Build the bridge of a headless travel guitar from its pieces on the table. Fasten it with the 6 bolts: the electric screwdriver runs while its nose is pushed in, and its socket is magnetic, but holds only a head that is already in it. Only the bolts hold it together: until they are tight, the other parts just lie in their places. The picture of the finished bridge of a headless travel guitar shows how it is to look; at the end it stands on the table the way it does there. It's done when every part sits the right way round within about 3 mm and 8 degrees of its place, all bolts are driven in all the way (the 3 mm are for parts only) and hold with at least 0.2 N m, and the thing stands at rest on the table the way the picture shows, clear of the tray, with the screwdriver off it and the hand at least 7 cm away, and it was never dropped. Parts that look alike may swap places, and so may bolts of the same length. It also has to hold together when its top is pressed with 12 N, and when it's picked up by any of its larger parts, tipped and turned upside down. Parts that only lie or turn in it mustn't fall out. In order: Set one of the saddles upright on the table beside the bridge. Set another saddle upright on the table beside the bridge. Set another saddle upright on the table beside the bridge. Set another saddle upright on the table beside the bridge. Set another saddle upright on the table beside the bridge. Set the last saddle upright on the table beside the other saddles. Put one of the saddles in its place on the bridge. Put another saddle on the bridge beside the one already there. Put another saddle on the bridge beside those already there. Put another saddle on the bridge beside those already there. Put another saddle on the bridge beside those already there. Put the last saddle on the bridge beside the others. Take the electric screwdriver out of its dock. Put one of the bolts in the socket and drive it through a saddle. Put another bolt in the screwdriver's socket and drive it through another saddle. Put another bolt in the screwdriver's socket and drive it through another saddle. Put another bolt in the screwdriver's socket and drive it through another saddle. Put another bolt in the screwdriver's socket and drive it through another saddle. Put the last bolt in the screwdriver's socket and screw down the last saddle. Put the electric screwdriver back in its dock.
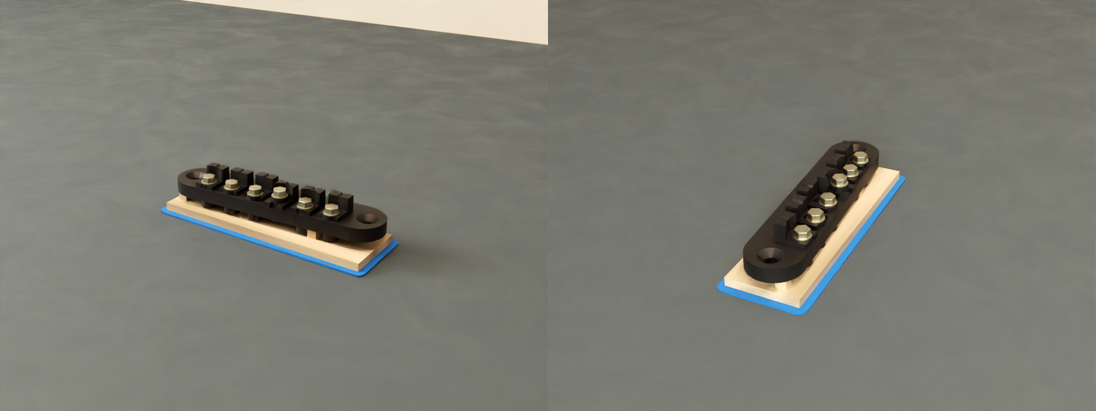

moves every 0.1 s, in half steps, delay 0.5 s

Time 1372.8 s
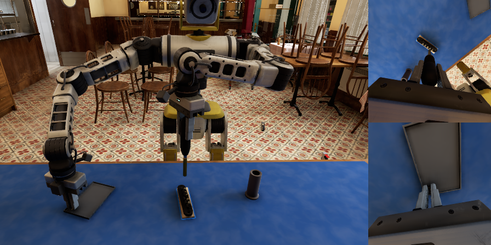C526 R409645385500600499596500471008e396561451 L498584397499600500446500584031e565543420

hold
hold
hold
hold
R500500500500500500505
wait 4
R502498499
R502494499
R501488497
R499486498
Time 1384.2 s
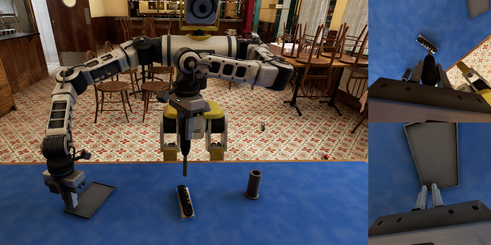C526 R409642384500600499596500471012e396560450 L498584397499600500446500584031e565543420

R500508500
R500506500
R500508500
R500508500
R500500500
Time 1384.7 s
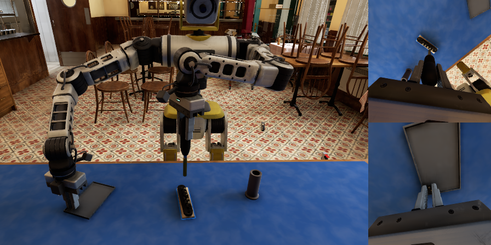C526 R409645385500600500596500471012e396561450 L498584397499600500446500584031e565543420

hold
hold
hold
hold
hold
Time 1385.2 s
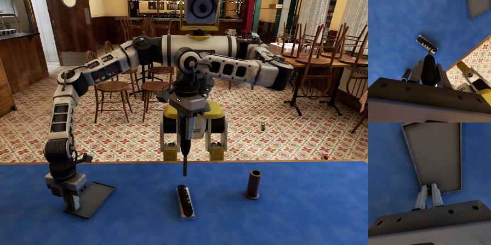C526 R409646385500600499596500471012e397561450 L499584397499600500446500584031e565543420

R500500500500500500497
R500500500500500500507
hold
R500500500500500500497
hold
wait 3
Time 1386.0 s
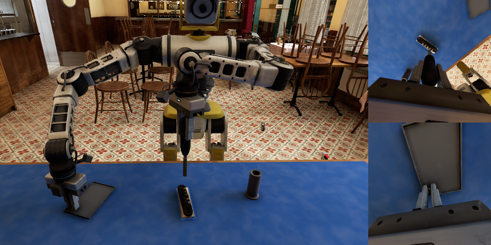C526 R409646385500600500596500471009e397561450 L498584397499600500446500584031e565543420

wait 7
R501498502
R503496503
R509496509
R512498517
R510502517
R507504510
hold
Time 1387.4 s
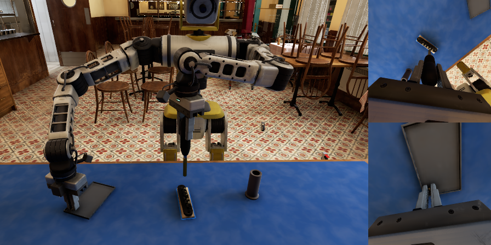C526 R409646385500600500596500471008e397561450 L498584397499600500446500584031e565543420

hold
hold
hold
hold
hold
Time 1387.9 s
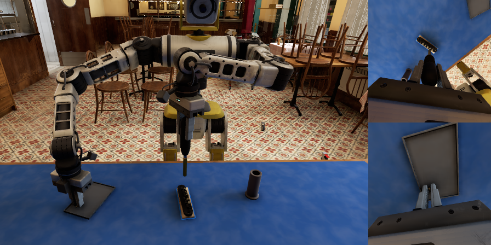C526 R411646388500600500596500471008e395560452 L498584397499600500446500584031e565543420

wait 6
R500500500500500500503
hold
R500498500
R500494500
R498488496500498500500
R496480491500496500500
R495478485500494500505
R495482480500494500500
R496492482502496499497
